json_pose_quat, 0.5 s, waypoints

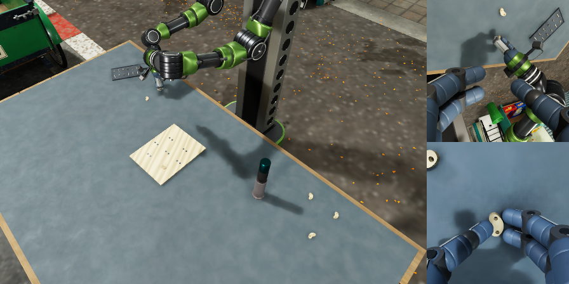R 444 -191 17, 0 0 -100, -52 -85 0, 9, tips 0 -13 145, 12 13 147, -12 12 147. L 547 -18 267, -30 -52 -80, 20 -85 48, 26, tips 0 22 145, 12 -21 147, -12 -21 147. Base. Camera 1043 808 992, -43 -45 -78, -72 70 0
{"right": {"position": [0.444, -0.191, 0.017], "rotation": [0.001, 0.963, -0.270, -0.001], "gripper": 0.009, "thumb": [0.000, -0.013, 0.145], "index": [0.012, 0.013, 0.147], "middle": [-0.012, 0.012, 0.147]}, "left": {"position": [0.547, -0.018, 0.267], "rotation": [0.264, 0.947, 0.057, -0.173], "gripper": 0.026, "thumb": [0.000, 0.022, 0.145], "index": [0.012, -0.021, 0.147], "middle": [-0.012, -0.021, 0.147]}, "base": [0.000, 0.000, 0.000]}

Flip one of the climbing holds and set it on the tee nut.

{"right": {"position": [0.444, -0.190, 0.019], "rotation": [0.000, 0.963, -0.270, -0.002], "gripper": 0.000, "thumb": [0.000, -0.009, 0.145], "index": [0.012, 0.009, 0.147], "middle": [-0.012, 0.007, 0.147]}, "left": {"thumb": [0.000, 0.022, 0.146]}}
